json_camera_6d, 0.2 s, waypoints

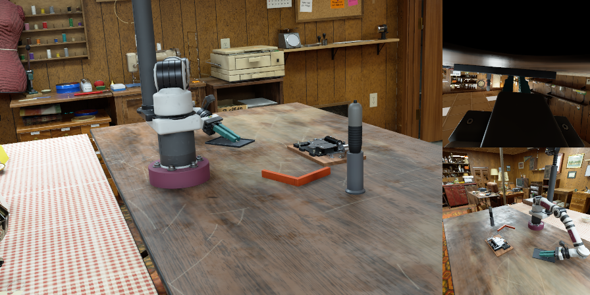R 47 -32 1861, 72 48 -50, 66 -23 72, 10. Camera 450, -7 -97 -25
{"arm": {"position": [0.047, -0.032, 1.861], "rotation": [-0.228, 0.844, 0.485, 0.658, -0.234, 0.716], "gripper": 0.010}}

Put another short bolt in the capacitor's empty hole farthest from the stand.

{"arm": {"position": [0.048, -0.030, 1.862], "rotation": [-0.230, 0.844, 0.485, 0.657, -0.233, 0.717], "gripper": 0.010}}
